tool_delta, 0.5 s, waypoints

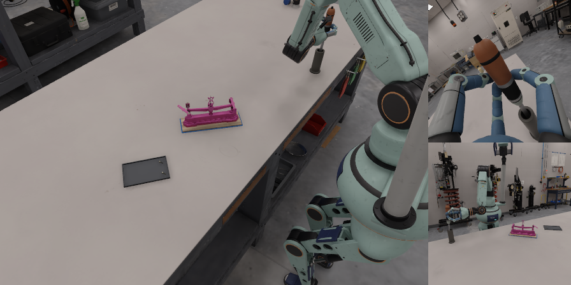R 446 615 1240, 61 0 79, 40 87 -31, 20, tips 0 -16 141, 23 16 144, -11 0 138. Base. Camera 836, 0 73 69, 100 1 0

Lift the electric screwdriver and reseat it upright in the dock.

R499498503498498499485t501505498i467477473m516514496 B500500500
